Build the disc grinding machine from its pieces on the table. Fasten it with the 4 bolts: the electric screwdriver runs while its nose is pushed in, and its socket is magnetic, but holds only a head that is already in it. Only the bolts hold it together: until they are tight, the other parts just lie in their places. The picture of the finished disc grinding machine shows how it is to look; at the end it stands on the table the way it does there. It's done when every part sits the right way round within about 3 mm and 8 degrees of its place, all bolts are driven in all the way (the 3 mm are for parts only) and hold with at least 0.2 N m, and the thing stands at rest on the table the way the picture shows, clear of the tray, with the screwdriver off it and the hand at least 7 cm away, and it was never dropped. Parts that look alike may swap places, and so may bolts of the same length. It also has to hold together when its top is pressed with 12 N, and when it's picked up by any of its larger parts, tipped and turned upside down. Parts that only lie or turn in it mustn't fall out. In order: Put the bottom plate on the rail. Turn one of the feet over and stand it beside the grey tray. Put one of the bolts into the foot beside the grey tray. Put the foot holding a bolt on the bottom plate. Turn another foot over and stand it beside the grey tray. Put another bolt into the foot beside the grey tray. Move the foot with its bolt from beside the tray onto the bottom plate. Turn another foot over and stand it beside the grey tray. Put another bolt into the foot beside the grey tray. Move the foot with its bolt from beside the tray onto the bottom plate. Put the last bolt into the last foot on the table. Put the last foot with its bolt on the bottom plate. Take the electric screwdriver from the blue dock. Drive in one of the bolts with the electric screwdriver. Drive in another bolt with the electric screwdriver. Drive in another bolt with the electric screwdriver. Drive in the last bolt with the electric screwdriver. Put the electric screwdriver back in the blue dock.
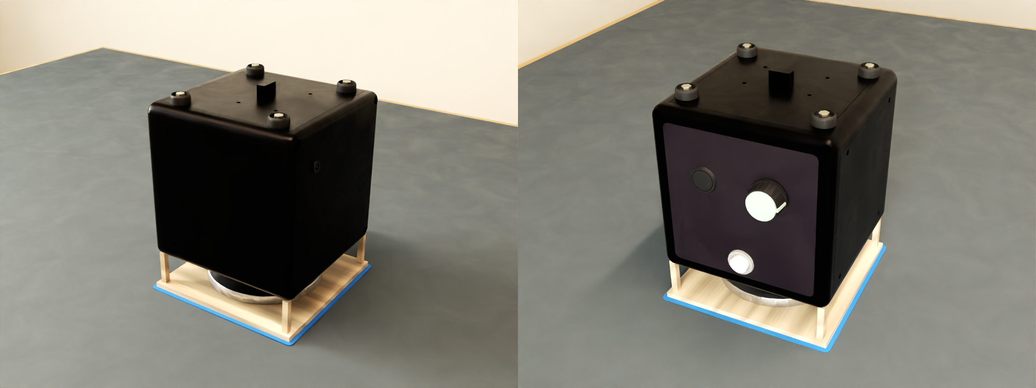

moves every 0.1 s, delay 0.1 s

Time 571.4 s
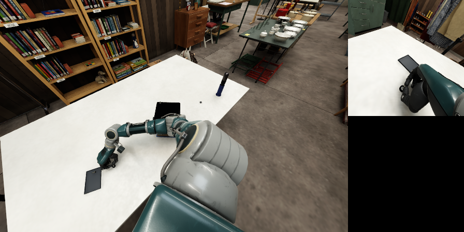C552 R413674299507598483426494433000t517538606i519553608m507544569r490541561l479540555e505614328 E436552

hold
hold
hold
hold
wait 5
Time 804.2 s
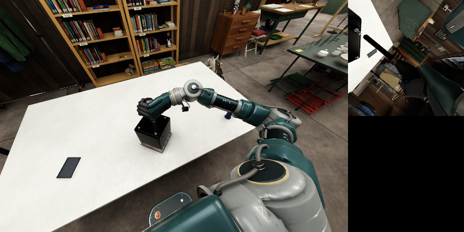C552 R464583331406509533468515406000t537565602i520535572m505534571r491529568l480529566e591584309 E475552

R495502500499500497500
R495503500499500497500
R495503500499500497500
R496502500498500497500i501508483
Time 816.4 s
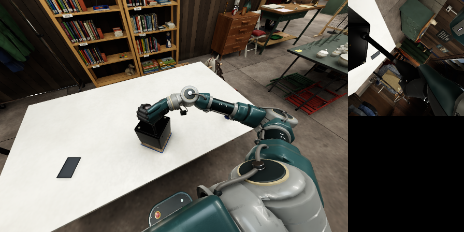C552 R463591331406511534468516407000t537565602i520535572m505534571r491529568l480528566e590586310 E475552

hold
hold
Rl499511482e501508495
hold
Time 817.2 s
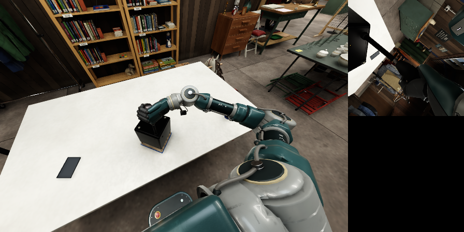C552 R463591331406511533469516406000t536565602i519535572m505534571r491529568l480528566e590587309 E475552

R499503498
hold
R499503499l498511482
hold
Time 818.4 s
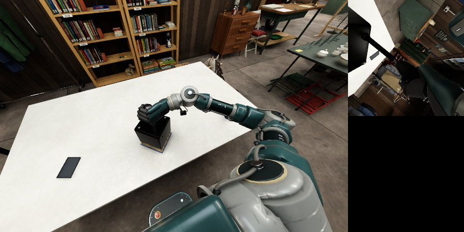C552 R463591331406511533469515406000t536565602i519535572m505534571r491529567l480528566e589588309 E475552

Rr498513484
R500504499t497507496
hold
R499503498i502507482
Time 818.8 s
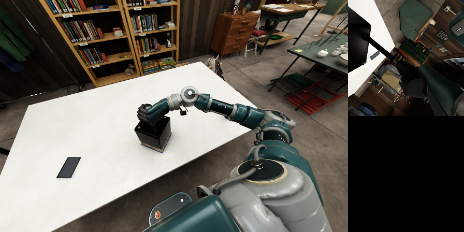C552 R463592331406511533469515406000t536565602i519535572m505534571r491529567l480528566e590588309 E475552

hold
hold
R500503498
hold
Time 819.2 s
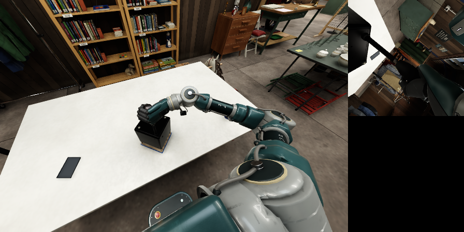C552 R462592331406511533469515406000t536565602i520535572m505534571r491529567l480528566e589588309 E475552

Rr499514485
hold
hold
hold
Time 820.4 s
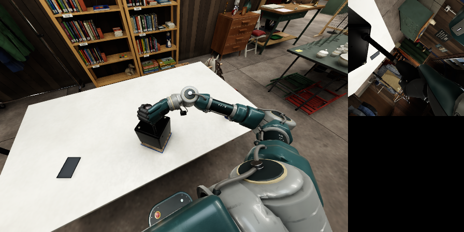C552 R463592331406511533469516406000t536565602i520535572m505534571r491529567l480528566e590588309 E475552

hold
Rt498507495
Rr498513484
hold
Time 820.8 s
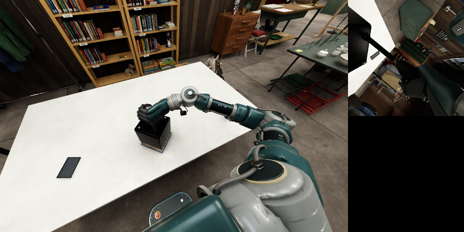C552 R463592331406511533469516406000t537565602i520535572m506534571r491530568l480528566e590588309 E475552

hold
hold
hold
hold
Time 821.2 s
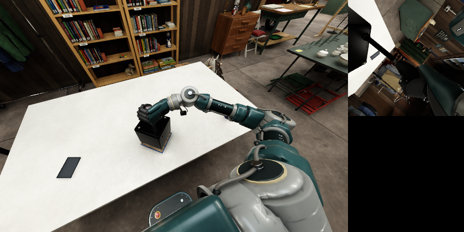C552 R463592331406511533469516406000t537566601i520535572m506534571r491530568l480528566e590588309 E475552

hold
Rt497506496r498513483
hold
hold
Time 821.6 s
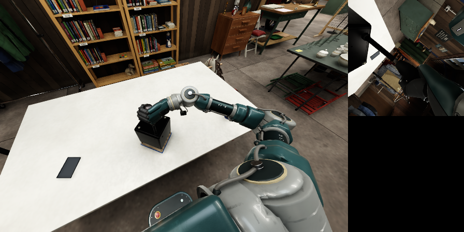C552 R463592331406511533469516406000t537566601i520535572m506534571r491530568l480528566e590588309 E475552

Rt497506497r499513483
hold
hold
hold
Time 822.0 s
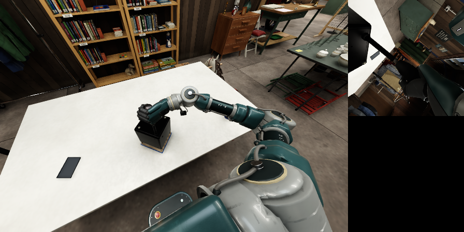C552 R463592331406511533469516406000t536566601i520535572m506534571r491530568l480528566e590588309 E475552

hold
hold
hold
hold
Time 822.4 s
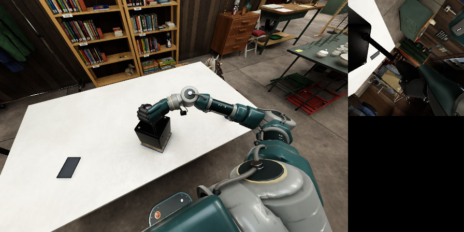C552 R463592331406511533469516406000t536565602i520535572m506534571r491530568l480528566e590588309 E475552

hold
Rr498512482
hold
hold
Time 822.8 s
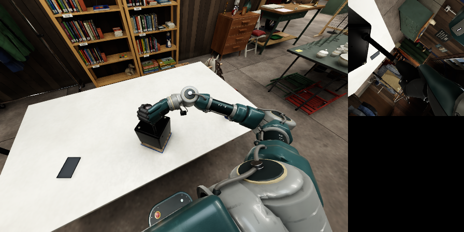C552 R463592331406511533469516406000t536565602i520535572m506534571r491530568l480528566e590588309 E475552

Ri502507483
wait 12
Rm499510483
hold
hold
hold
Ri501507483m500510483r499513482
hold
hold
hold
hold
hold
hold
hold
Rt498506497
hold
hold
hold
hold
hold
R500500498
R500497498i502507483
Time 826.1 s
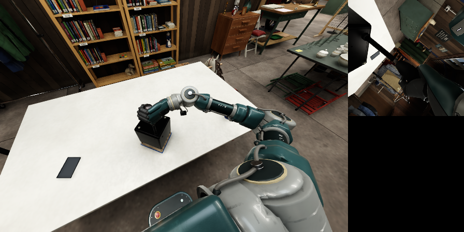C552 R463591331406511533469516406000t537565602i519535572m505534571r491530568l480528566e590588309 E475552

R501494498r498512482
R501493497
R501488497
R500484497t497507496
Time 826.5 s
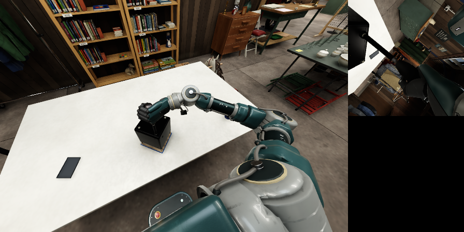C552 R463589330406510533468515406000t537565602i520535572m505534571r491530568l480529566e590587309 E475552

R504483502500502500500
R511483510500504501500
R523487520500506503500
R532493529500508504500
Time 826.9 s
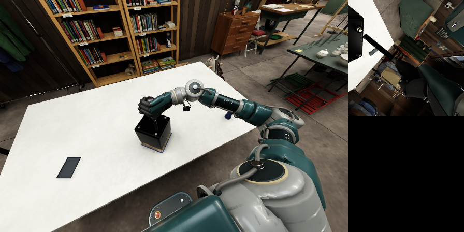C552 R467582334407508537465515408000t537565602i520535572m505534571r491530568l480529566e593584309 E475552

R537498533501510505500
R538500534501511505500
R539502533501511505500
R539502533501511505500t497507495
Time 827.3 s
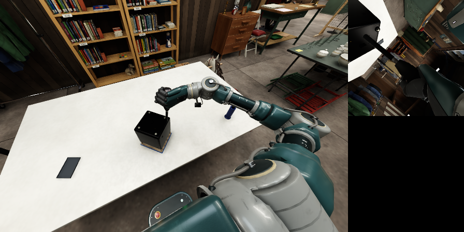C552 R483581349413501550451512414000t537565602i520535572m505534571r491529567l480528566e601580300 E475552

R540503532501511505500
R541504531501511504500
R542506528501511503500
R543508526501512503500
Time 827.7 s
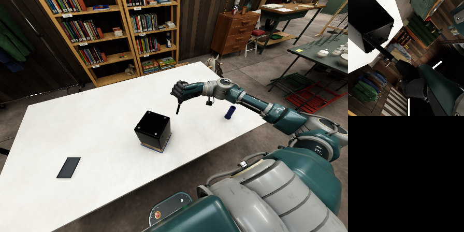C552 R501583363422494562437509423000t536566601i520535572m505534571r491529566l480528566e607577292 E475552

R543510524500511501500
R544512522499510500500r499513484
R544514518498509499500t497506497
R543516514497508497500
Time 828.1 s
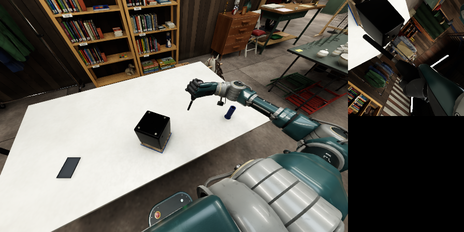C552 R520588374432492573426508433000t536566601i520535572m505534571r491529566l480528566e611577285 E475552

R543516511497508496500
R542516510496508496500
R543514509496509496500r498514485
R544511509497510495500
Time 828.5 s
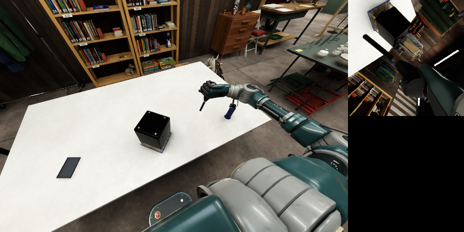C552 R539595379441498581420509441000t536565602i520535572m505534571r492529566l480528566e613578280 E475552

R546508510497511495500
R547504511497513495500
R547500512498515495500i501507482
R547497513499516494500
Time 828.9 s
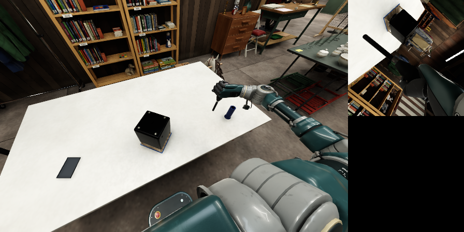C552 R559598385456505589411513455000t536565602i520535572m505534571r491529566l480528566e614578274 E475552

R547495515499516495500
R547495517498516496500r498514486
R547497519498516497500
R546499520499515499500
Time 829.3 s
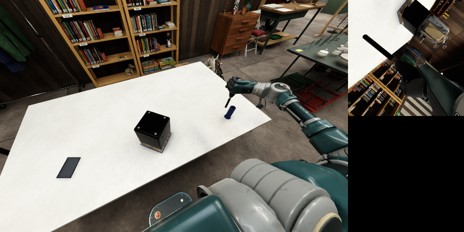C552 R581597392477508597405518476000t536565602i519535572m505534571r491529567l480529566e615577270 E475552

R544502522499513500500
R541505522499511501500
R532511518499510502500t498506497m500510484
R521518511500509501500
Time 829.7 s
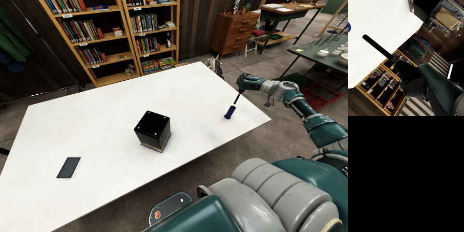C552 R600599402495509599402517494000t536565602i519535572m505534571r491529567l480529566e614576275 E475552

R510523504500506500500e495509507
R503524499499503500500
R499524497
R499525497
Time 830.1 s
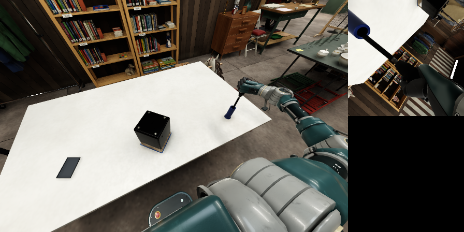C552 R605609404502509600401516501000t536565603i519535572m505534571r491529567l480529566e612579278 E475552

R499527498l499511483
R499528498t497506496
R498528498r498514486
R498528498i502507482
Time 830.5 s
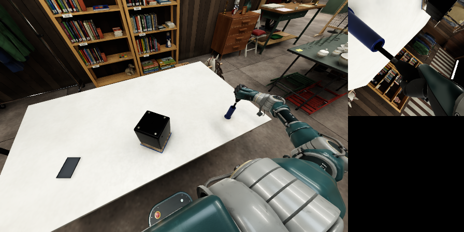C552 R604622404502509600401516501000t536565602i519535572m505534571r491529567l480529566e609586280 E475552

R498525498t498506496
R499521497499500501500l498511483
R499515497
R499509498
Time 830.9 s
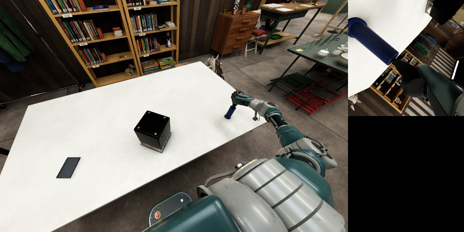C552 R604632404502509600401515501000t536565602i520535572m505534571r491529567l480529566e605593282 E475552

R499503498
hold
hold
hold
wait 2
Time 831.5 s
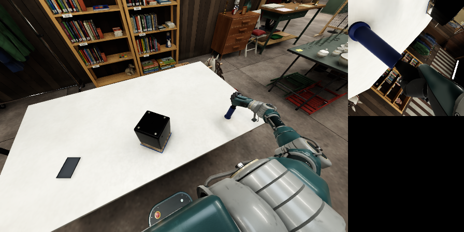C552 R604634404502509600401515501000t536565602i520535572m505534571r491529567l480529566e603594284 E475552

hold
R499499498r499514487
R499500498
R499502498
R500503498
R500503497
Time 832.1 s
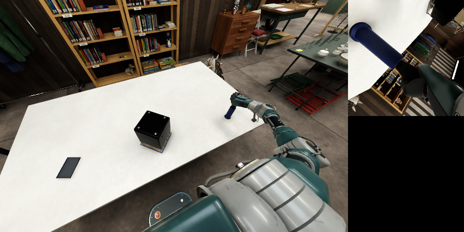C552 R604635404502509600401515500000t536565602i520535572m505534571r492530567l480529566e603595284 E475552

R499503498m501510483
R499502498r498514486
R499498498
hold
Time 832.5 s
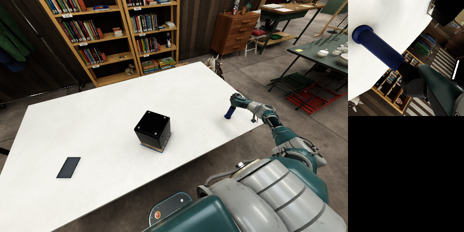C552 R605637404502510600401515501000t536565602i520535572m506534571r491530567l480529566e602596285 E475552

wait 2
Rm500510484
Rt497505497
hold
Rl498511484
hold
Rt499499501i501504495m500502497r499504495l499507491
Rt500488511i501500515m500502504r499503499
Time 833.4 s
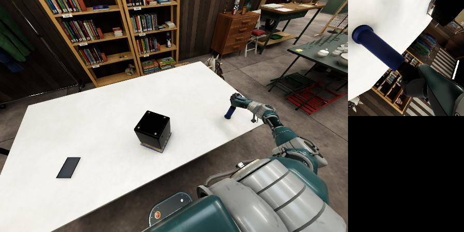C552 R604637404502510600401515501000t536565602i520536572m506534571r491530567l480529566e602595284 E475552

Rt492463523i501515542m499514532r499503515l500503500
Rt486447522i502548553m499541549r497531547l498511525
R500498500501500500500t483444512i502563539m498560546r495565552l494542541
Rt485458501i500552512m499553524r498568537l490566532
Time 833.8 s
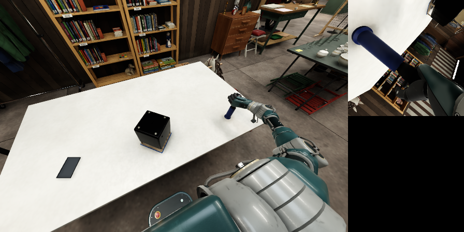C552 R605637404502510599401515501021t528524626i521563623m504557613r489541601l478534582e602595284 E475552

Rt490473496i499526498m500535504r499549508l495558512
Ri499510498m500517499l499535494
Rt498494498i500505499r500509498l502514494
Ri500504499
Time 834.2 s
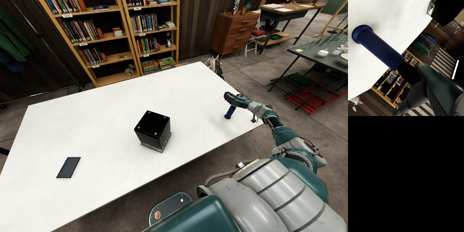C552 R605636404502509600401515501096t515489623i521603625m504604625r487603622l472600605e602596285 E475552

Rl500503498
hold
hold
hold
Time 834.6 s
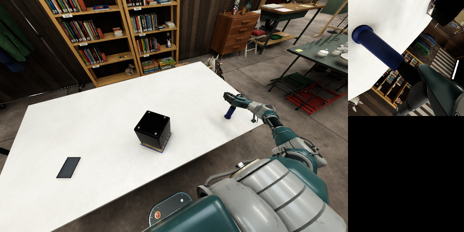C552 R605636404502509600401515501096t515488623i521606624m504606625r487607622l473602604e602596285 E475552

hold
R499499498
R499499492
R499499484
R499499475
R498499468
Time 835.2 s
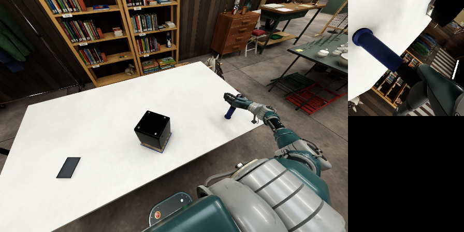C552 R605637401502509600401515501096t515488623i521606624m504606625r487607622l473601604e604595281 E475552

R498499464
R498499463
R499499467
R499499472
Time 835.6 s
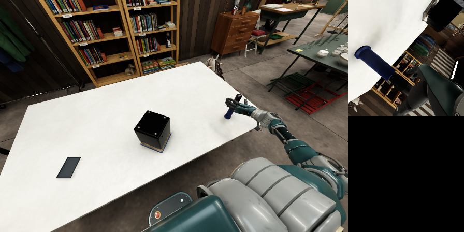C552 R604637388502510600401515501096t515488623i521606624m504606625r487607622l473601604e609594266 E475552

R499499480
R499499487
R499499493
hold
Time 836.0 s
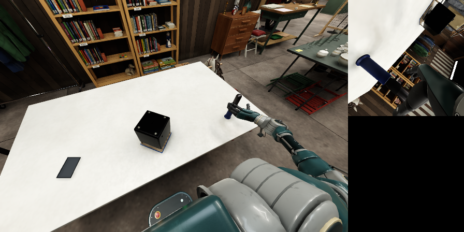C552 R604636379502509600401515501096t515488623i521606624m504606625r487607622l473601604e610593258 E475552

hold
hold
hold
hold
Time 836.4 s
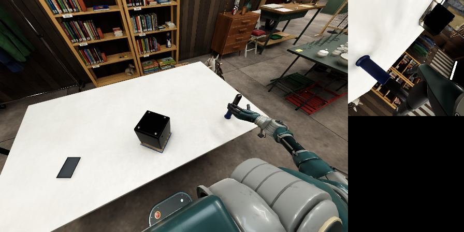C552 R604636378502509600401515501096t515488623i521606624m504606625r487607622l473601604e610593257 E475552

hold
hold
hold
hold
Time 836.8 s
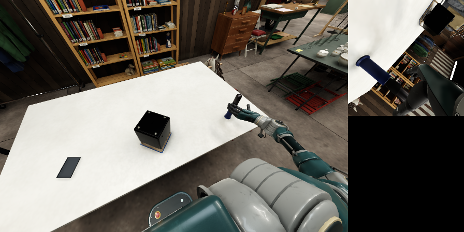C552 R604636378502509600401515501096t515488623i521606624m504606625r487607622l473601604e610593257 E475552

done
